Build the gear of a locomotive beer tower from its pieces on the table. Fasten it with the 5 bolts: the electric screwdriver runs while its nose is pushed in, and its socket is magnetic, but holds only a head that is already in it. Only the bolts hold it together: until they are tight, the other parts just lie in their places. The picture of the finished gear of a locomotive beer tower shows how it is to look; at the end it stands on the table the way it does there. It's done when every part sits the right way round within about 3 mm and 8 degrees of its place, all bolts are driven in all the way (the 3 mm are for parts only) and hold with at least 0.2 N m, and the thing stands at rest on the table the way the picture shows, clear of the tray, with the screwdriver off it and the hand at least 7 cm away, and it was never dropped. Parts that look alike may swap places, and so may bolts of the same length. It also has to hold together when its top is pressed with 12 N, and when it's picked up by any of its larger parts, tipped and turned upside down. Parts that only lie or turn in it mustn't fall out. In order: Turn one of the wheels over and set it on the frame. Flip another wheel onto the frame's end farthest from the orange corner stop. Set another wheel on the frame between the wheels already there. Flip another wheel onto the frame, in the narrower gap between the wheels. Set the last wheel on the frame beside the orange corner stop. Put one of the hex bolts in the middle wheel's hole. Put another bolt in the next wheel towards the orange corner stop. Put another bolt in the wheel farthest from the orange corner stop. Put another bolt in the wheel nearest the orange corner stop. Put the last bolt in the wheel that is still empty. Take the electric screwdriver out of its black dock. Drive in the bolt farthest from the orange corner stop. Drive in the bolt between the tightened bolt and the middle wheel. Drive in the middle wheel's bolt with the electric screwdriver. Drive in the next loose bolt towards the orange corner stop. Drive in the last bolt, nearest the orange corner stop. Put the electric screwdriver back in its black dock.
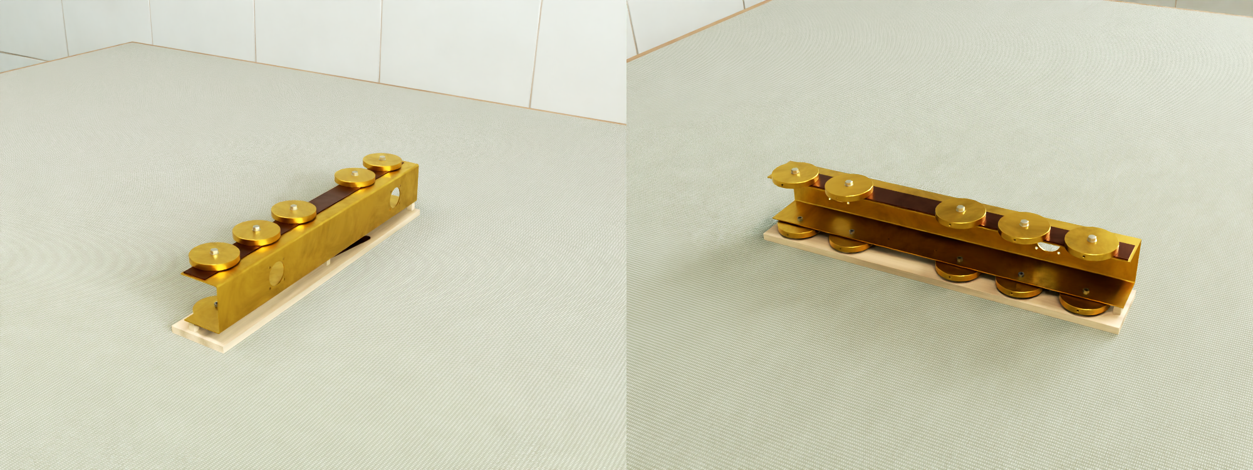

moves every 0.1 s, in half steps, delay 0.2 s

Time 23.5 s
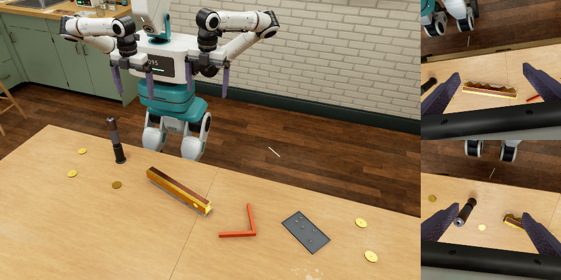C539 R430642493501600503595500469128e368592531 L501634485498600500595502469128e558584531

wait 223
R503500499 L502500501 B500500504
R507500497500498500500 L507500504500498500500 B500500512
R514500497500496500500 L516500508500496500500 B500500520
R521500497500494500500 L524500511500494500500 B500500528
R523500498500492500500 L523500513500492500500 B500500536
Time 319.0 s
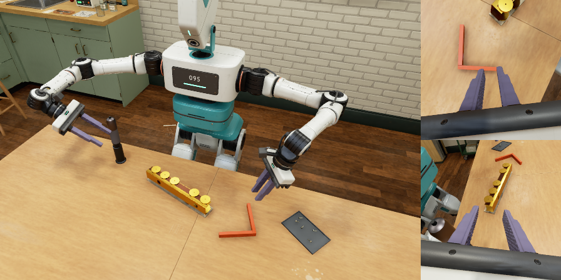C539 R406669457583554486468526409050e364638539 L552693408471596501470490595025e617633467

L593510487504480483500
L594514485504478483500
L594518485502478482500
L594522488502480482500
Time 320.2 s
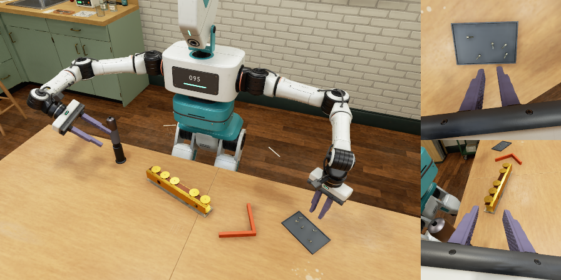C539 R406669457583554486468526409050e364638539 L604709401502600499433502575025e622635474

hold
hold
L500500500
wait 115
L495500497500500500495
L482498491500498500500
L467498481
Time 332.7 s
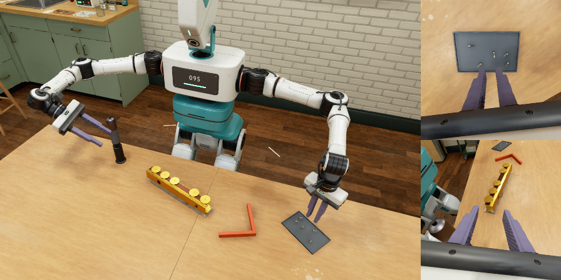C539 R406669457583554486468526409050e364638539 L595710396502600499431502573020e617636466

L482530491
L494522498
L497510501
hold
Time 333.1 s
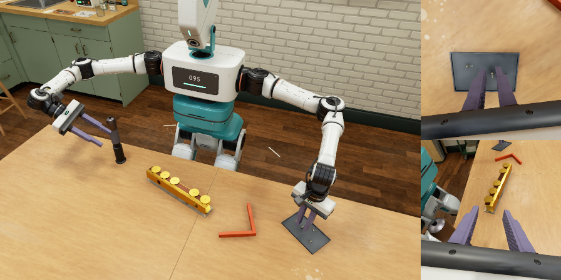C539 R406669457583554486468526409050e364638539 L589717393502600499431502572020e614637463

hold
hold
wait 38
L500506500
L500514500
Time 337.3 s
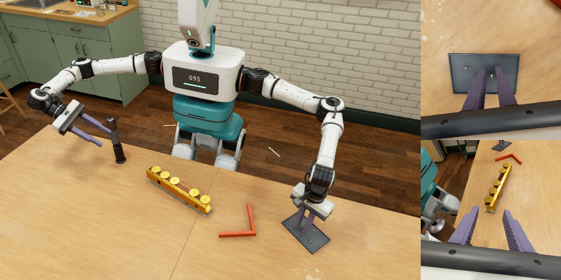C539 R406669457583554486468526409050e364638539 L589717393502600499431502572020e614637463

L500514500
L500510500
L500506500
L500506500
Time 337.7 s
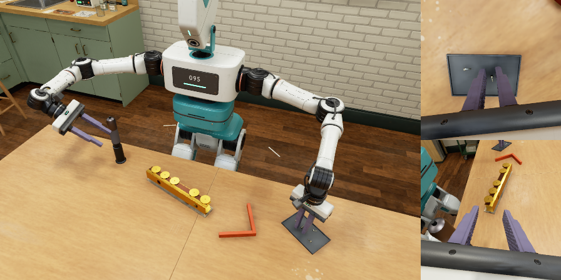C539 R406669457583554486468526409050e364638539 L589720393502600499431502572020e614638462

L500506500
L500506500
hold
hold
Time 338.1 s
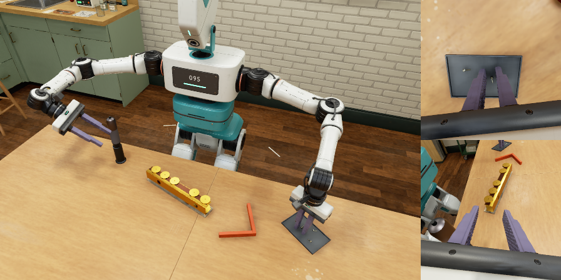C539 R406669457583554486468526409050e364638539 L589721393502600499431502572020e614638462

L499502502500500500480
hold
hold
hold
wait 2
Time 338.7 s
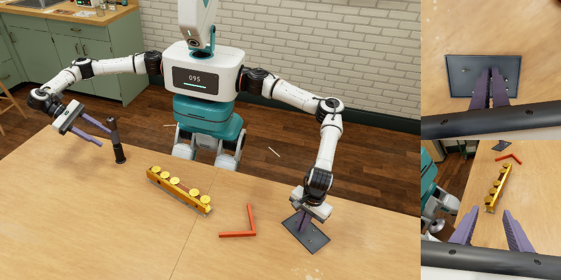C539 R406669457583554486468526409050e364638539 L589721393502600499431502572006e614638462

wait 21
L500496500
L497480501
L488462504499502504500
L469446511502506511500
L450440517503512517500
L437448523503514521500
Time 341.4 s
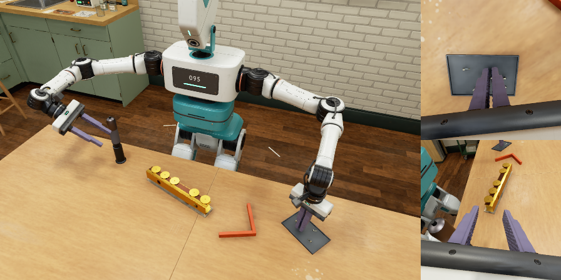C539 R406669457583554486468526409050e364638539 L587716394499600499432500573006e615637464

L429456527501514524500
L426462528502516526500
L425468527502516526500
L421474525500516526500
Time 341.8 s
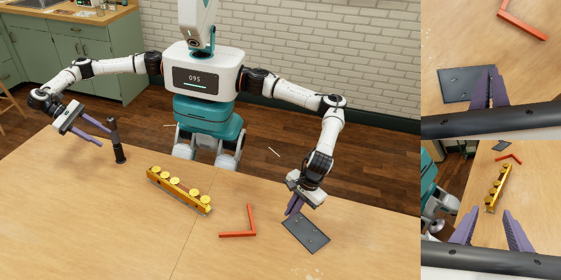C539 R406669457583554486468526409050e364638539 L573704399484599501441489580006e617636466

L423478526498516528500
L425480527498514528500
L427482526498514528500e504496505
L425484527497514527500
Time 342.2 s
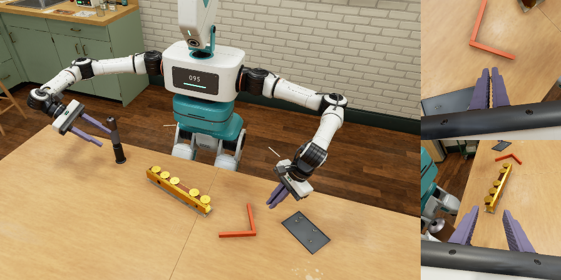C539 R406669457583554486468526409050e364638539 L555699405465594504454479586006e618636467

L424488528497514527500
L424492528496514528500
L425492530494514527500
L425492530493514529500
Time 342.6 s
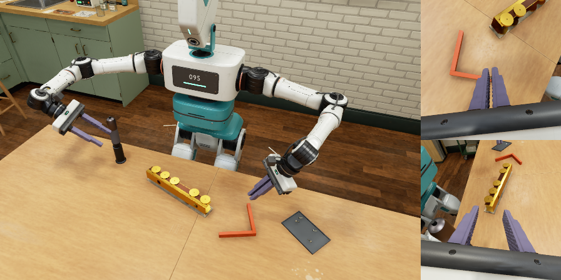C539 R406669457583554486468526409050e364637539 L539695411447585507469473591006e618636468

L424492528493512529500
L424492528493512529500
L424492528491512528500
L424492528491510528500
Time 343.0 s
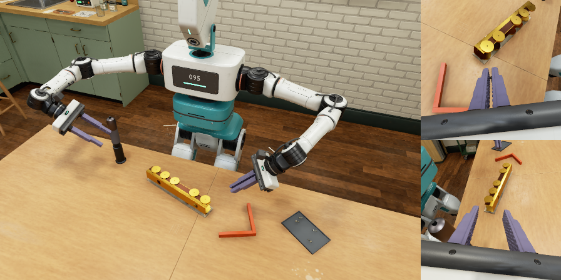C539 R406669457583554486468526409050e364637539 L522694418432572509484473595006e618638467

L424494528491510528500e490508486
L425496527491510528500
L425498527490508527500
L424502528488506528500
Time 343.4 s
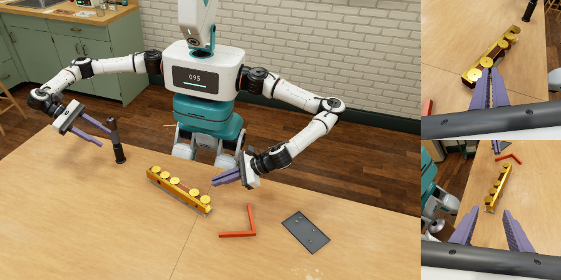C539 R406669457583554486468526409050e364637539 L505692424419557511497478597006e615641464

L425502527488506528500
L427506526488506528500
L426510528488506528500e469548477
L429514527490504527500
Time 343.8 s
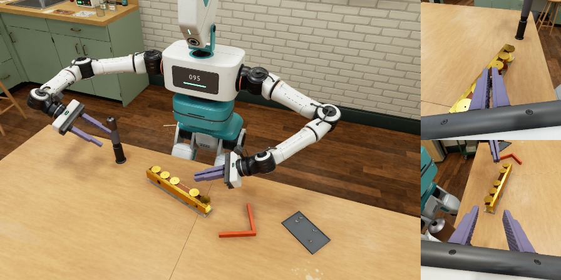C539 R406669457583554486468526409050e364637539 L488693431409540512507486599006e610649460

L437516523490504522500
L450516517491502518500
L465518510494500513500
L482518505497500508500
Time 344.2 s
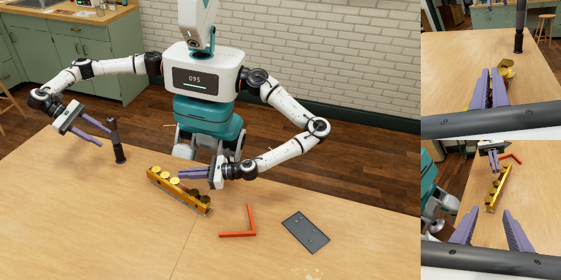C539 R406669457583554486468526409050e364638539 L473696436404523513512496599006e603661457

L494516501
L500512500
L501510498
hold
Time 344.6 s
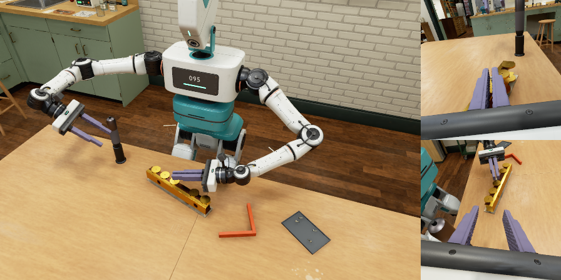C539 R406669457583554486468526409050e364638539 L470700437402519512512498599006e601666458

hold
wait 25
L500502500
L502502501501498503500
L502502501
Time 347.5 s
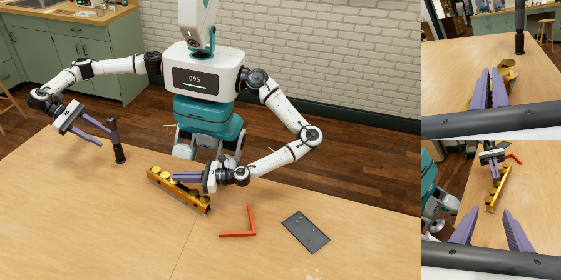C539 R406669457583554486468526409050e364638539 L470701437403519512512498599006e601666458

hold
L500502500
hold
L500504500
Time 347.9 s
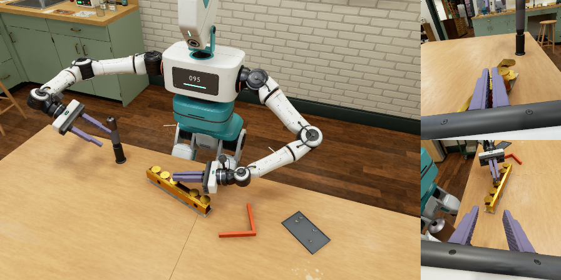C539 R406669457583554486468526409050e364638539 L470701437402517511511498599006e601667458

hold
L499502502
hold
hold
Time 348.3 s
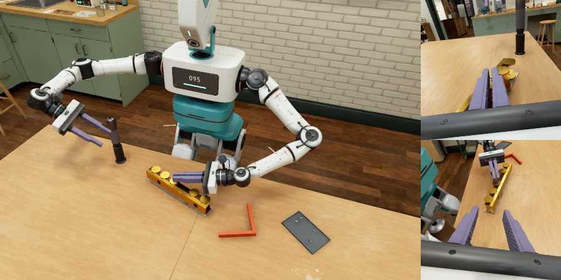C539 R406669457583554486468526409050e364638539 L470702437402518511511498599006e601667459

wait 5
L502502501
L502504501
L500504500498502499500
L500504500
hold
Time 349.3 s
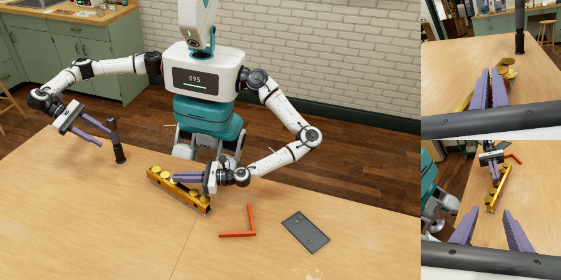C539 R406669457583554486468526409050e364638539 L470702438402518512512498599006e601668459

L500502500
hold
L500502500
L500502500
L500502500500500500514
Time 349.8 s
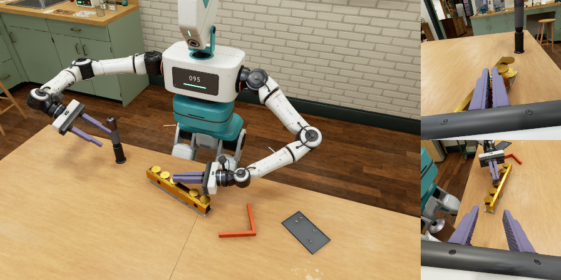C539 R406669457583554486468526409050e364638539 L470703438402518512512499599006e600668458

L500502500500500500512
hold
hold
hold
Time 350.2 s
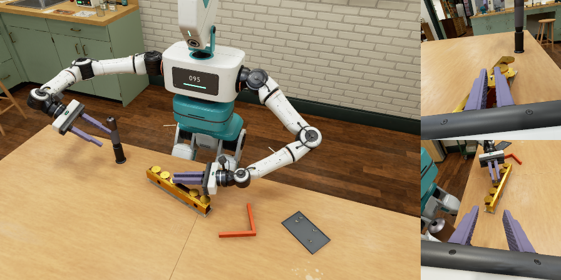C539 R406669457583554486468526409050e364638539 L470703438402518512512499599018e600668459

hold
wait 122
L504488498
L511470495499500497496
L532458488498500489500
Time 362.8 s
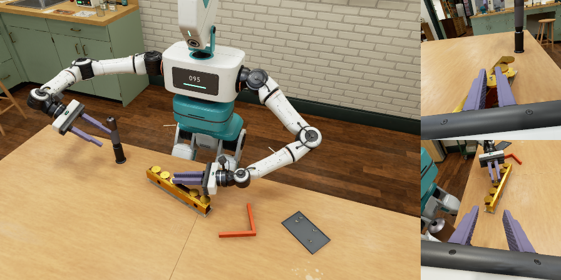C539 R406669457583554486468526409050e364638539 L470703438402518512512499599018e601667459

L555454479498500482500
L573458474497500479500
L581466475497502476500
L587476474496502473500
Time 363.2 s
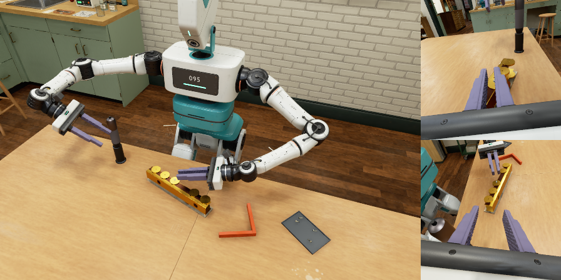C539 R406669457583554486468526409050e364638539 L479694434405528511512499599014e609653460

L586482471495500471500
L588488469495500471500
L589492468496502473500e519466522
L589496468496502473500
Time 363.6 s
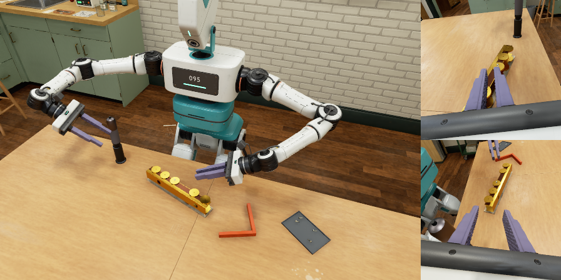C539 R406669457583554486468526409050e364638539 L498688428412547510512501599014e616643466

L586500471497502472500
L588504472497502472500
L589504470494500472500
L590506469494500472500
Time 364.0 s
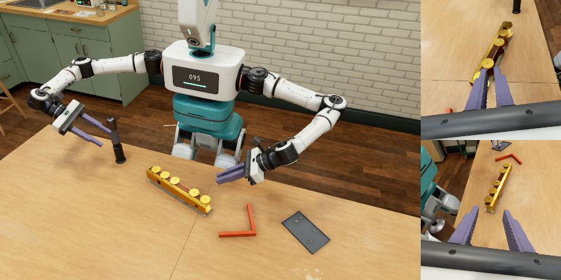C539 R406669457583554486468526409050e364637539 L518688421424564509513501599014e619638470

L589508468497502472500
L589508468497502472500
L586508468495502471500
L585510470495500471500
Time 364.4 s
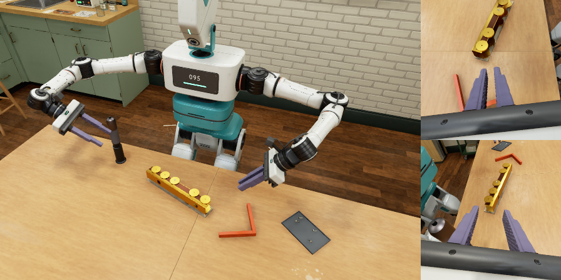C539 R406669457583554486468526409050e364637539 L538689414439579507513501599014e620636471

L586512468494500472500
L586514468496502473500
L585520470497502472500
L584524472495502471500
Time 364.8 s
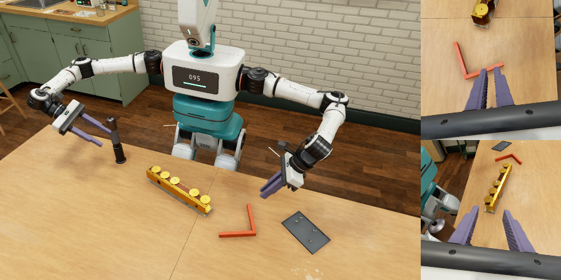C539 R406669457583554486468526409050e364637539 L557691407457590504514502599014e619636470

L584526472494502472500
L583532469496500473500
L583538469496500473500
L581544472496500473500e494498491
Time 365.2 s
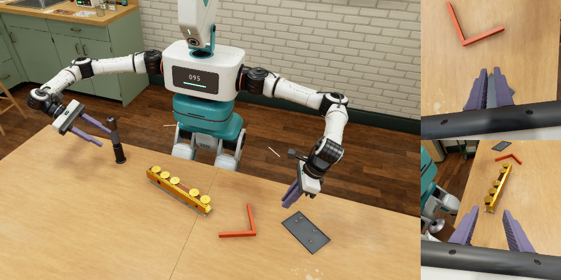C539 R406669457583554486468526409050e364637539 L576697400476597501515502599014e618636468

Re500506500 L578550477495500475500
L563556482497502479500e496506492
L545558487498500484500
L524546489497500491500
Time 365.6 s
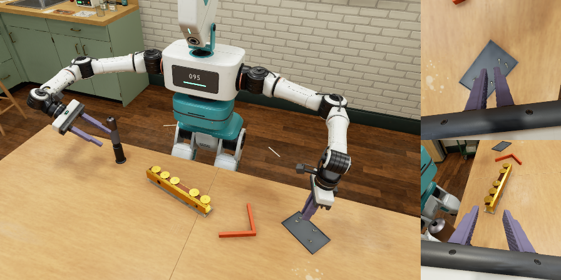C539 R406670457583554486468526409050e364638539 L593707395494600499516502599014e617638466

L510540499
L503522499
hold
hold
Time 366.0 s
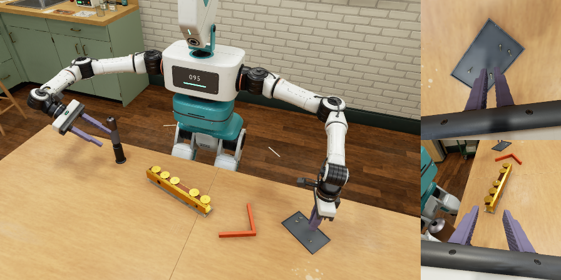C539 R406669457583554486468526409050e364637539 L598717393500600498516502599014e616639465

hold
hold
L500500500
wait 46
L500504500
L500506500500498500500
L499510497
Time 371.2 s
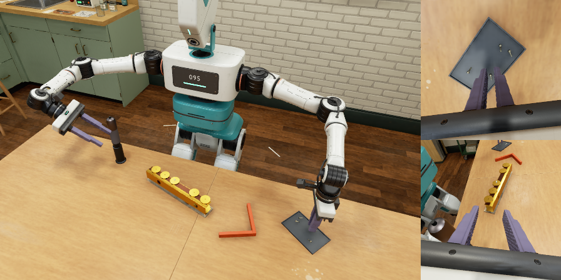C539 R406669457583554486468526409050e364637539 L598717393500600498516502599014e616639465

L499510497500498500500
L500510500
L500508500
L499506497
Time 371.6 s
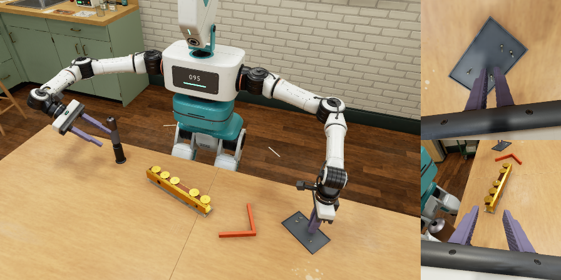C539 R406669457583554486468526409050e364637539 L598719393500600498515502599014e616639465

L499506497
L500506500
L502506501
hold
